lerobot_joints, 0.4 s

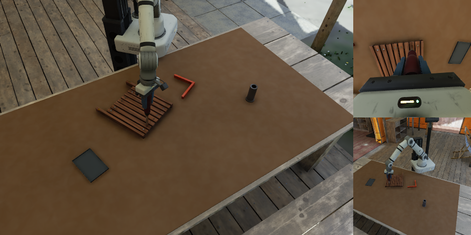R joints 71 36 94 -7 44 -49, 235 -568 937, -5 -12 -99, -30 -94 13, 34. Torso joints 495. Base. Camera 570 -1311 1849, -16 60 -78, 96 27 1
{"j1.pos": 71.1, "j2.pos": 35.8, "j3.pos": 94.2, "j4.pos": -7.0, "j5.pos": 44.1, "j6.pos": -48.6, "grip.pos": 31, "t1.pos": 494.6, "forward.pos": 0.0, "left.pos": 0.0, "turn_left.pos": 0.0}

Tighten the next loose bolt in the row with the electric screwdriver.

{"j1.pos": 64.2, "j2.pos": 29.5, "j3.pos": 110.8, "j4.pos": -36.0, "j5.pos": 27.5, "j6.pos": -15.9, "grip.pos": 0, "t1.pos": 494.7, "forward.pos": 0.0, "left.pos": 0.0, "turn_left.pos": 0.0}
